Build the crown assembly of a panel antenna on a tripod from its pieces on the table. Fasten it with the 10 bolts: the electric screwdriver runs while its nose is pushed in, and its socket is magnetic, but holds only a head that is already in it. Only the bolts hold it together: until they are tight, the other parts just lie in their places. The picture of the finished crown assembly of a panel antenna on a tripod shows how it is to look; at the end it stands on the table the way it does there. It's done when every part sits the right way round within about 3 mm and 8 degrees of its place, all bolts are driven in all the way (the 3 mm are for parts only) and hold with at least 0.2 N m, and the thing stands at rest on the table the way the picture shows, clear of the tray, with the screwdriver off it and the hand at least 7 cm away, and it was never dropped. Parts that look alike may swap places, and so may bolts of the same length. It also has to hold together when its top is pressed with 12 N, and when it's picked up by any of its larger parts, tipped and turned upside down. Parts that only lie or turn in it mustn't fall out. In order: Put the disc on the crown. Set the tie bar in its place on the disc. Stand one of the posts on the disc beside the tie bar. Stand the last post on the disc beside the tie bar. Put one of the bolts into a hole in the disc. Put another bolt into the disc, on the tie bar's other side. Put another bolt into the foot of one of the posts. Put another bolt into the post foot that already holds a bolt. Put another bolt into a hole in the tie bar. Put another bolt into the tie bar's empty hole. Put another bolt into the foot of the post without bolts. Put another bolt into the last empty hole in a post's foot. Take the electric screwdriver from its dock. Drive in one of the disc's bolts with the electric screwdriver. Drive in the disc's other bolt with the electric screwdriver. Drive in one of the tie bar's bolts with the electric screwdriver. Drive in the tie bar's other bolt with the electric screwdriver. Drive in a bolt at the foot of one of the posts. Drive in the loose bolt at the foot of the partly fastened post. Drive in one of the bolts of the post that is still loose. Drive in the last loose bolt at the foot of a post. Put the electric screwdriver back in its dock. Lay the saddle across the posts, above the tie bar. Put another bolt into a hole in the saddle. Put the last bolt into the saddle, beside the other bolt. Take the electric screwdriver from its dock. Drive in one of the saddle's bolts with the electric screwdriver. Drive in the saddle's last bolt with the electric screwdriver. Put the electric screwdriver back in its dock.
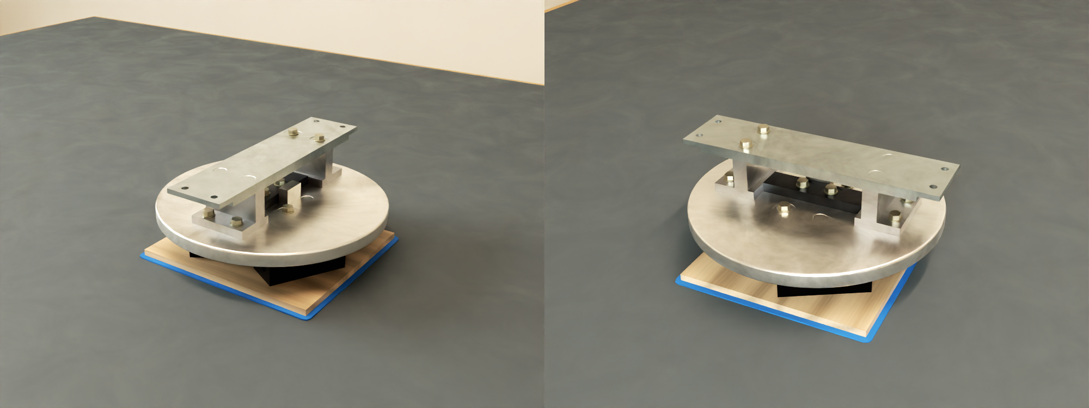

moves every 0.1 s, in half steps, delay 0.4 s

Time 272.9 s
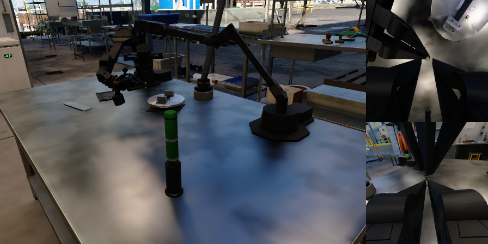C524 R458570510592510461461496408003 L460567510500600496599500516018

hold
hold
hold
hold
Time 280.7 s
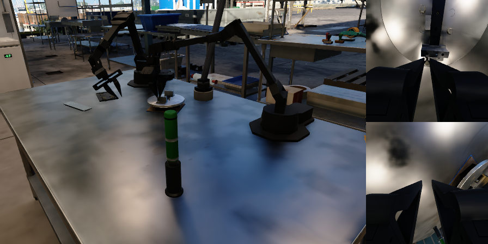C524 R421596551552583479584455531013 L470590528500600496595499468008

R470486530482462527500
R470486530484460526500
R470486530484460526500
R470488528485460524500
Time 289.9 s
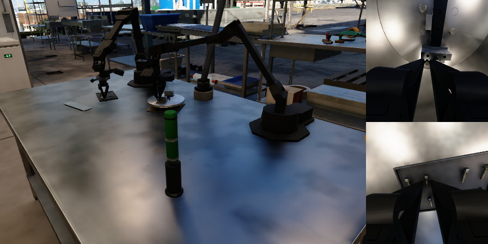C524 R394607584503600497469504595013 L470593528500600495595498468008

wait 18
R498498499500502500487
hold
hold
hold
hold
L497488503
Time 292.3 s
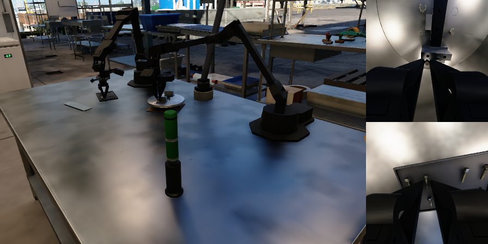C524 R394607584503600497470503595009 L470593528500600495595498468008

L495486503503500503500
L495488503
L495494503
L497496503
L496500501500500502500
L499500502
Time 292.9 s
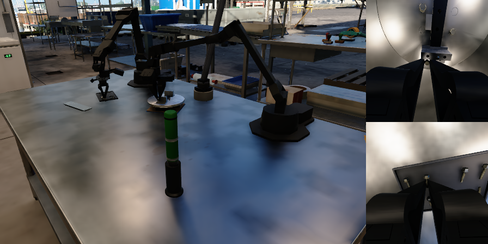C524 R394607584503600497470503595003 L470593528500600495595498468008

hold
hold
hold
hold
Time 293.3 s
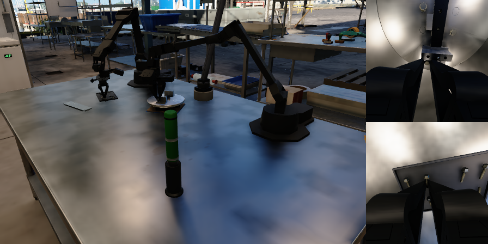C524 R394607584503600497470503595003 L469593528500600496595499468008

hold
hold
hold
hold
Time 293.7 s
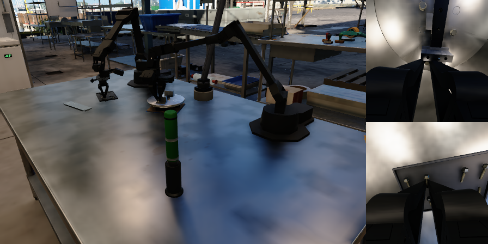C524 R394607584503600497470503595003 L469594528500600496595498468008

hold
hold
hold
hold
hold
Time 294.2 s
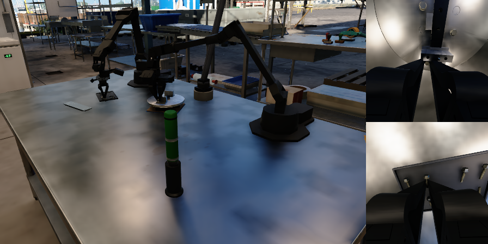C524 R394607584503600497470503595003 L469594528501600495595498468008

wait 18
L497492503500500502515
L497492503500500502505
hold
L497488503
R499488494498500500500 L495474503503500503500
R496466491497500503500 L493446504504500507500
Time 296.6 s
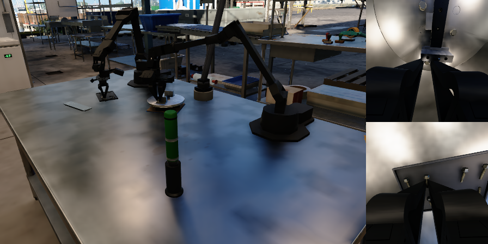C524 R394607584503600497470503595003 L470594528501600495595498468014

R496448484494506501500 L490418502505498511500
R497436472491516498500 L483398498505496511500
R503442462490528494500 L474386486505492511506
R511462458493538489500 L462392468504486507500
R514478456497542486500 L455394451503480505503
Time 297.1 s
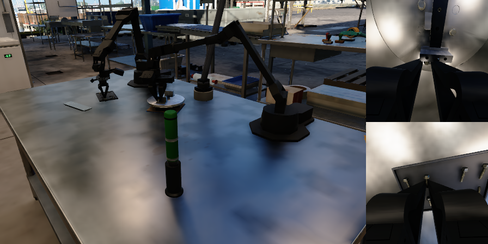C524 R394607584503600498470503595003 L470594528502600495595497468013

R516486453499542486500 L454396437503476503500
R518490453498542484500 L462402433503476503500
R517488451498542484500 L471402437503478503500
R519486450498542484500 L481412447503482505500
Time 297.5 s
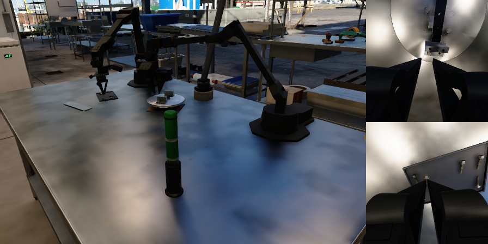C524 R395601581507600496484505599003 L468584527501600495596498471019

R519486450500542484500 L488432460503488503500
R519486450500542484500 L494450473503492503500
R519484450502542483500
R519484450502542483500
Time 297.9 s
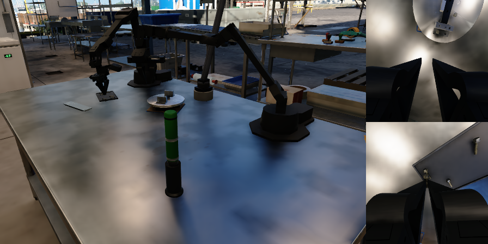C524 R398600575514599494510505599003 L461570516501600496599499484018

R521484450502542483500
R521484450504542481500
R521482450504540481500
R521482452506540480500
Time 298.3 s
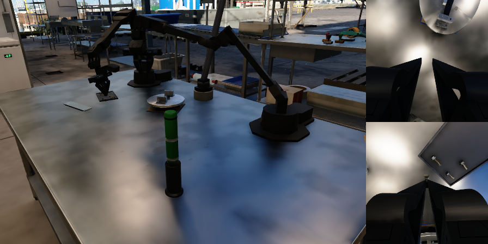C524 R401599569522597492535500594003 L460562510501600497599499489018

R523480451506540480500
R525480451506540480500
R525480451507538478500
R525478451507538478500
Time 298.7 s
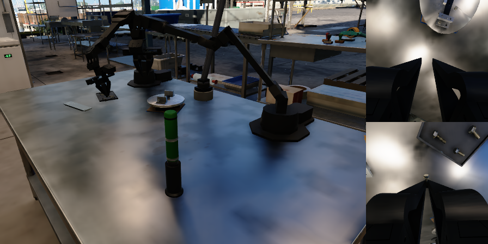C524 R404598562530595489557492582003 L460562510501600497599499490018

R525478451509538477500
R525478451509538477500
R527476450511536477500
R528476452511536477500
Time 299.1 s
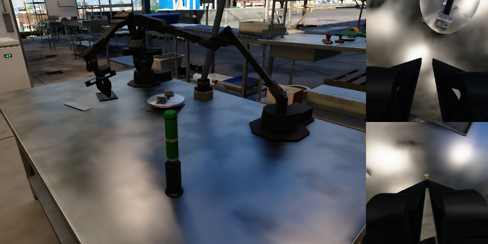C524 R408597556538592486573480565003 L460562510501600497599499490018

R528474452511536477500
R528474452513534476500
R528474452512534474500
R528474454514532474500
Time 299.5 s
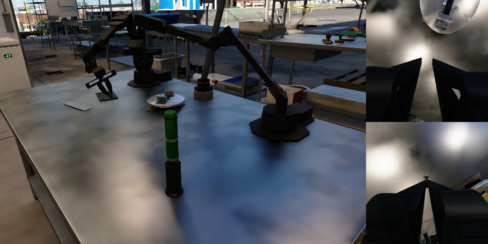C524 R412596549546587484582465545003 L460562510501600497599499490018

R529472456514532474500
R531470456516532474500
R531470456516530474500
R531470456516530474500
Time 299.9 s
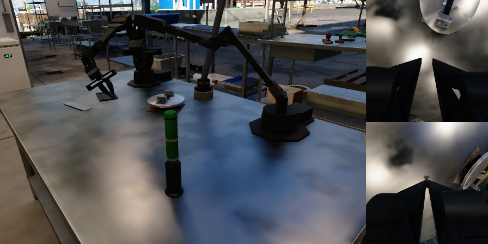C524 R417594543554582482584450523003 L460562510501600497599499490018

R531468456518528473500
R531466456518528473500
R531466458520526473500
R530466460520526473500
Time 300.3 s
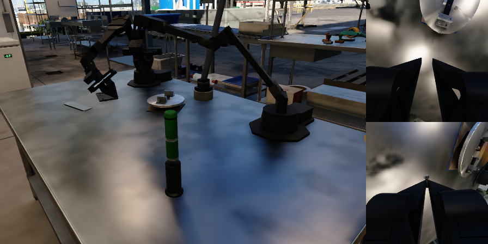C524 R421591537562576480577437500003 L460562510501600497599499490018

R530466462522524470500
R530466462522524470500
R530464462522522470500
R532464464524522472500
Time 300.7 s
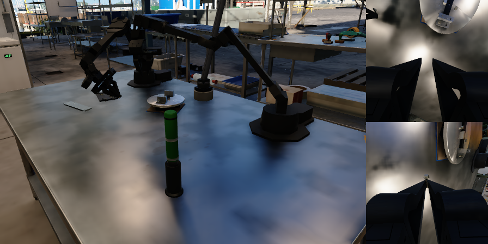C524 R426589531569569478565427478003 L460562510501600497599499490018

R532462464524520472500
R531462466524518472500
R531462468526516469500
R530460470526516469500
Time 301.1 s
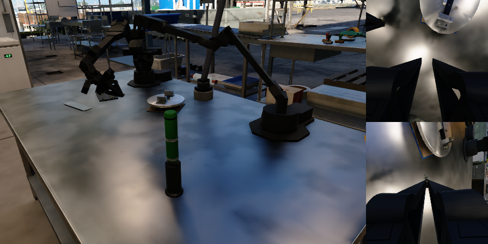C524 R430586526577560477548423457003 L460562510501600497599499490018

R530460470528516471500
R530458472526514471500
R531458474528512471500
R529458475528510471500
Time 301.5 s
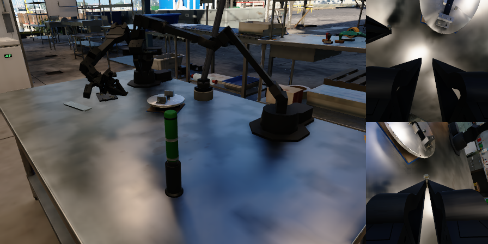C524 R435583522583551478529426439003 L460562510501600497599499490018

R529458477530510470500
R528458479530508470500
R528458481530506470500
R526458481530504470500
